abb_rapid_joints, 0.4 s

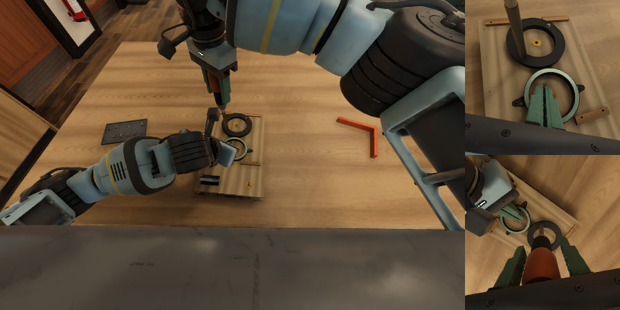R joints 126 -3 -83 62 -90 103 -67, 555 41 192, 0 -8 -100, 74 67 -5, 52. L joints 78 26 -67 124 25 -83 -130, 484 16 49, 58 -33 -75, -50 -87 0, 2. Torso joints 346. Base. Camera 200 1 471, 51 1 -86, 1 -100 0
T_ROB_R: MoveAbsJ [126.4,-2.8,-82.6,62.1,-90.3,102.9,-67.0], vmax, fine, tool0;
T_ROB_R: g_MoveTo 52.4;
T_ROB_L: MoveAbsJ [78.2,26.4,-67.5,124.1,24.8,-83.2,-130.0], vmax, fine, tool0;
T_ROB_L: g_MoveTo 1.8;
Set_torso [346.5];
Set_base [0.0,0.0,0.0];

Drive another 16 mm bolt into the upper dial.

T_ROB_R: MoveAbsJ [126.5,-3.0,-82.8,61.7,-90.9,102.4,-21.1], vmax, fine, tool0;
T_ROB_L: MoveAbsJ [77.7,26.4,-68.2,122.5,25.1,-83.0,-130.3], vmax, fine, tool0;
T_ROB_L: g_MoveTo 0.0;
